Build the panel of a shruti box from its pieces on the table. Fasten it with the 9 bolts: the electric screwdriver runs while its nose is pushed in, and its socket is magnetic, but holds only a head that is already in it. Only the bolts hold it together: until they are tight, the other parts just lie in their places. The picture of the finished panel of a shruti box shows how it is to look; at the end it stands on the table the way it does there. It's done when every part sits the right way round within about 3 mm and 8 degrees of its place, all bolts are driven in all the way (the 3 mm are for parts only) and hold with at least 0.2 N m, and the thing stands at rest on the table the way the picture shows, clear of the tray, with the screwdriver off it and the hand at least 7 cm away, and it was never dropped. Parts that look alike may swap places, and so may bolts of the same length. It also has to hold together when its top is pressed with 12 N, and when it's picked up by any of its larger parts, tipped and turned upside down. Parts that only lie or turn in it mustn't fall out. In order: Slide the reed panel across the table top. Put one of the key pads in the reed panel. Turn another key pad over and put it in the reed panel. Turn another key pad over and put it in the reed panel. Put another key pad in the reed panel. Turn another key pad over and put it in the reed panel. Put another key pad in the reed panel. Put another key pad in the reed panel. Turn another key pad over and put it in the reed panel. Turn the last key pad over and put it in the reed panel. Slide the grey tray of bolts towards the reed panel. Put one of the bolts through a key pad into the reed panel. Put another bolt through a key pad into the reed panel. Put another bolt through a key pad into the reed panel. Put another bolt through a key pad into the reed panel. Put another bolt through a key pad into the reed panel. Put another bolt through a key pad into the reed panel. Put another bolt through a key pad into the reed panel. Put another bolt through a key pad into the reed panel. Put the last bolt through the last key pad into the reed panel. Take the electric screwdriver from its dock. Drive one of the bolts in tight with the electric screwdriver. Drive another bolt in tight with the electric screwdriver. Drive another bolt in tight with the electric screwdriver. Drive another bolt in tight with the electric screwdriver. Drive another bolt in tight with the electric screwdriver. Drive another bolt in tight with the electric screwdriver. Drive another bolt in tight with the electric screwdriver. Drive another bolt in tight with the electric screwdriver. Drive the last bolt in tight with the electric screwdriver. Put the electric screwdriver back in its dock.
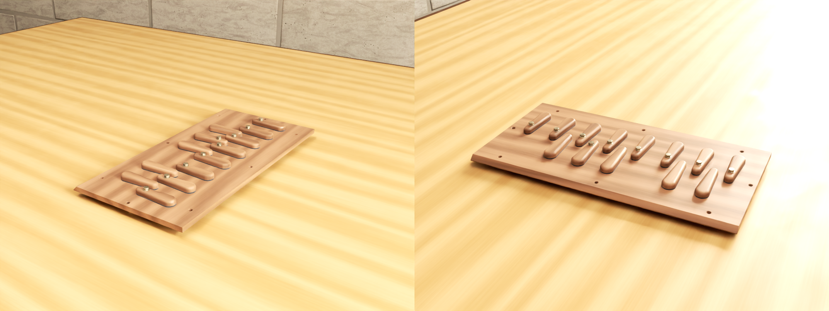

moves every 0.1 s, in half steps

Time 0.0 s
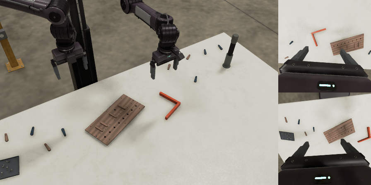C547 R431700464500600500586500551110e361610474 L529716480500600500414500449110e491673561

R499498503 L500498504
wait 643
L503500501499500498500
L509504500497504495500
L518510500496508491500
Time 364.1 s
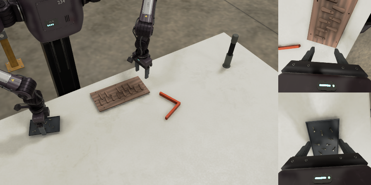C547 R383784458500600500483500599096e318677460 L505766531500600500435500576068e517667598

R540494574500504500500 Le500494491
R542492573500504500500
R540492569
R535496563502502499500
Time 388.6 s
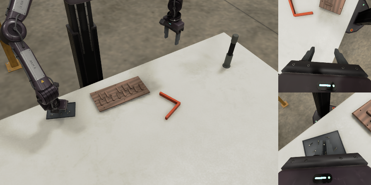C547 R399781485505583556600500491010e371665488 L544726553500600500435500576068e556626620

R495506503
R497510504500504500500
R497510504
R496510502
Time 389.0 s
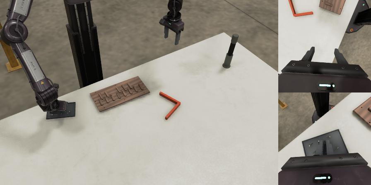C547 R399783485506583556599501489010e372667489 L544725553500600500435500576068e556626620

R499506503
R499502503
hold
R499500503500500500490
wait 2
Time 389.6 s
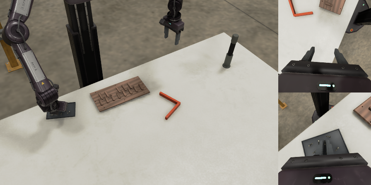C547 R399784485506583556599501488010e373667489 L544726553500600500435500576068e556626620

hold
hold
hold
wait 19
R497488504
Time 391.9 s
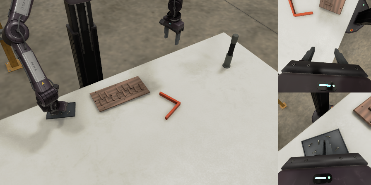C547 R399784485506583556599501489006e373667489 L544726553500600500435500576068e556626620

R499472503
R515450508498494492500
R535434517497484479500
R564450527494470465500
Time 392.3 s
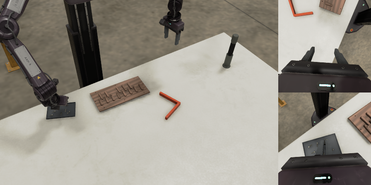C547 R403774487508583555600494494006e364661488 L544725553500600500435500576068e556626620

R588480535491458453500e499490494
R602496542486454449500
R604496541484454448500
R602496542482454449500
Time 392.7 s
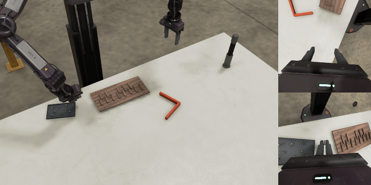C547 R424771495521583552586459530006e364660487 L544726553500600500435500576068e556627620

R600498543479456448500
R600498541476456450500e528510498
R601496540474456450500
R603496539472456451500
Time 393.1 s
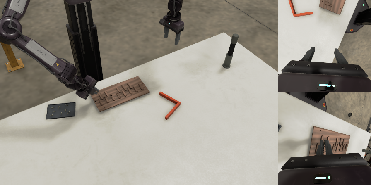C547 R444771503534581548555441560006e369663487 L544725553500600500435500576068e556626620

R600498541470456452500
R600498541466458452500e547516502
R601498540464458453500
R601496540463458456500
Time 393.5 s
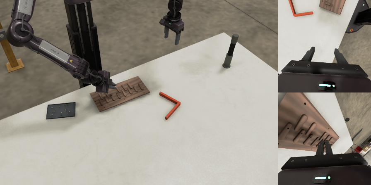C547 R467771512547577543508447584006e380667488 L544726553500600500435500576068e556626620

R599496539459460457500
R598494537458462458500
R595494536458464458500e567516514
R577508530464470466500
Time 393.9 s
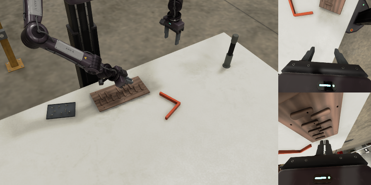C547 R493770521561571536463484592006e393671491 L544726554500600500435500576068e556626620

R552520521473480477500
R526528512485490487500
R506530504
R497520499
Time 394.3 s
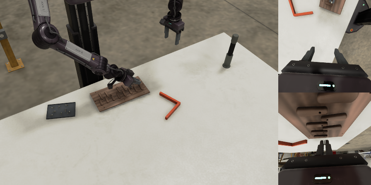C547 R501776524565568534453501588006e401676495 L544726554500600500435500576068e556627620

R497506499500500500500
hold
hold
hold
hold
